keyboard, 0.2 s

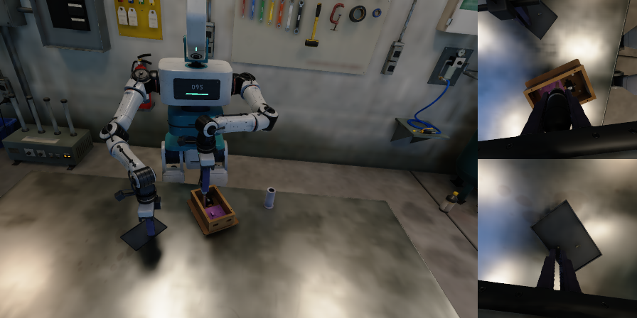R -260 825 693, 0 100 0, -17 0 98, 9. L -71 677 806, 0 100 0, -21 0 98, 34. Base. Camera 855, 5 56 83, 100 -9 0

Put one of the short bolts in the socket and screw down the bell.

L> d1 f4 x10
